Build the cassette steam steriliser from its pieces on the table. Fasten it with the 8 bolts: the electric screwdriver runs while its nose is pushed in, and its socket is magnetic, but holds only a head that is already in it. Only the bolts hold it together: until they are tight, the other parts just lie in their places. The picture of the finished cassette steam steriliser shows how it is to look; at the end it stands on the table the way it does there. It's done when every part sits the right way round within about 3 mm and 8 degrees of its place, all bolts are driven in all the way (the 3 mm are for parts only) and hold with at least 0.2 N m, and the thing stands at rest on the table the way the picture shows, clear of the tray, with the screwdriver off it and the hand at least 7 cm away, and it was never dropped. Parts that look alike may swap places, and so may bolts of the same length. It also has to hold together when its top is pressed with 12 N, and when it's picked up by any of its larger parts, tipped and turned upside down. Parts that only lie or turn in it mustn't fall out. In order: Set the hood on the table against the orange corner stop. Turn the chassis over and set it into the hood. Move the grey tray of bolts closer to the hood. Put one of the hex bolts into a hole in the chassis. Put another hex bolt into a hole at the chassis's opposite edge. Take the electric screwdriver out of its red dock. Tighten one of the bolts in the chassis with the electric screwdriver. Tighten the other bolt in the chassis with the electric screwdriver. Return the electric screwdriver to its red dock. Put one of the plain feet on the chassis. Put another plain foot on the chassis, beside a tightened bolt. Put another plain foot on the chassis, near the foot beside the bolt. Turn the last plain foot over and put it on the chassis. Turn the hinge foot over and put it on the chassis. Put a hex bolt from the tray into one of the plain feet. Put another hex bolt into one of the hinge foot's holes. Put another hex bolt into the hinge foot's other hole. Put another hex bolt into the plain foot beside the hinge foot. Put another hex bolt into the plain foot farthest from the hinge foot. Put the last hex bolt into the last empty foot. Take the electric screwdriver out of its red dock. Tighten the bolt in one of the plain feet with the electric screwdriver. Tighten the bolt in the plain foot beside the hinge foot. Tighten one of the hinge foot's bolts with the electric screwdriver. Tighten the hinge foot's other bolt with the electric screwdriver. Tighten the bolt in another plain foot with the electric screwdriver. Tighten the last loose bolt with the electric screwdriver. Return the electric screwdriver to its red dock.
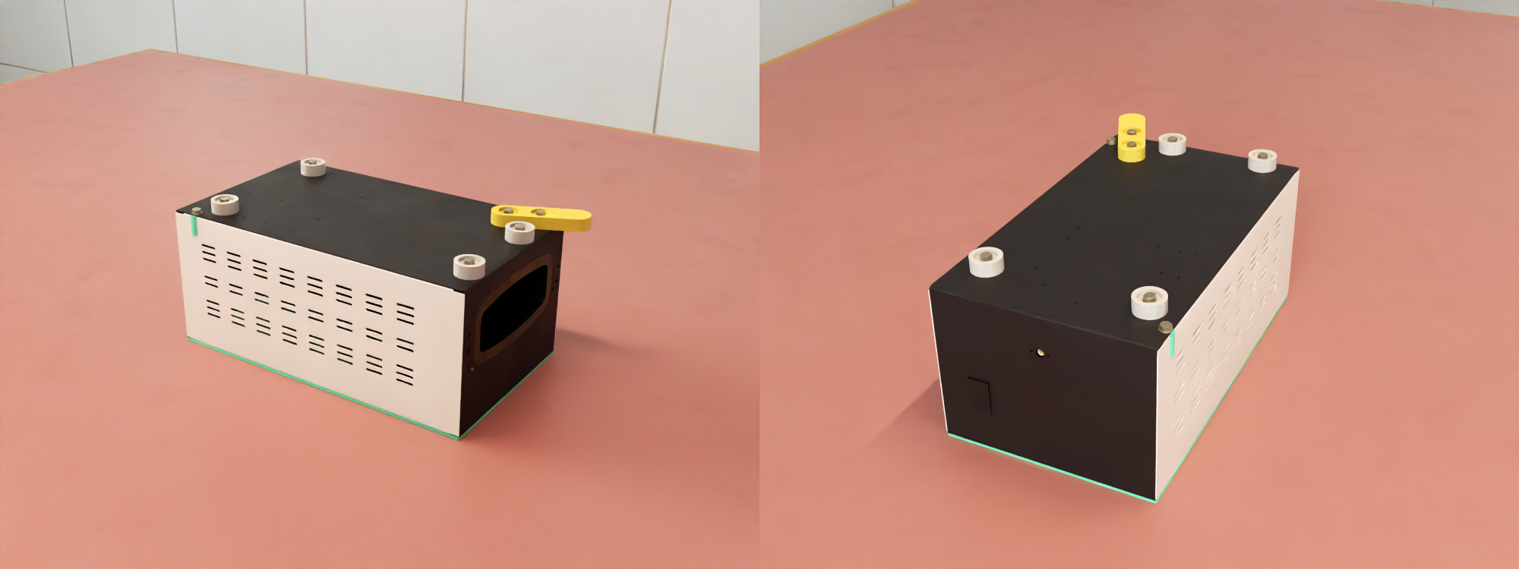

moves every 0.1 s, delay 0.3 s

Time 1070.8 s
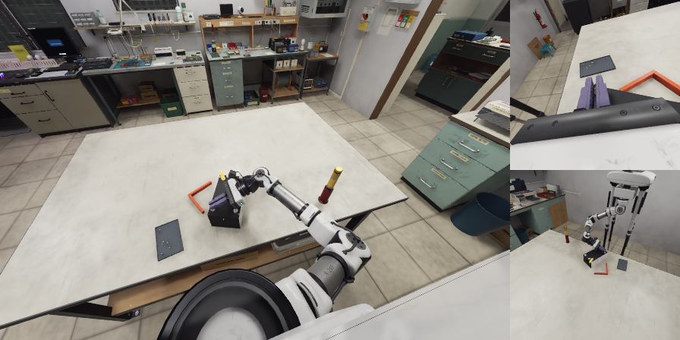C546 R455649337413533465462499593006e560622286 E483547

hold
hold
hold
hold
hold
hold
hold
hold
hold
hold
hold
R501500500
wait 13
R500501500
R500502500
hold
R500502500
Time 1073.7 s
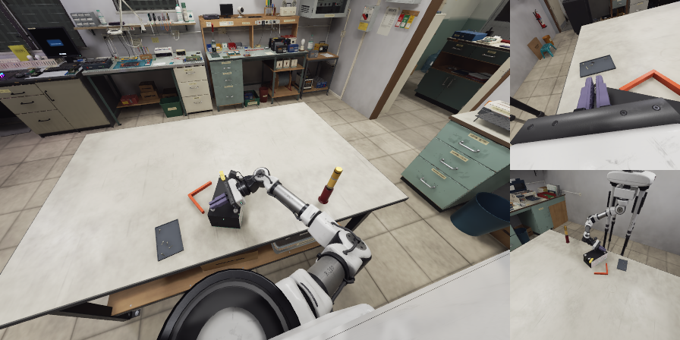C546 R455649337413533465462499593006e560623286 E483547

hold
R500501500
R500501500
R500502500
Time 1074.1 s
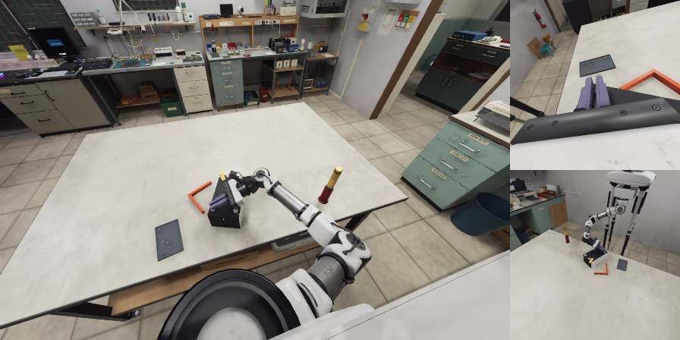C546 R455650337413533465462500593006e560623286 E483547

hold
R500501500
R500501500
R500502500
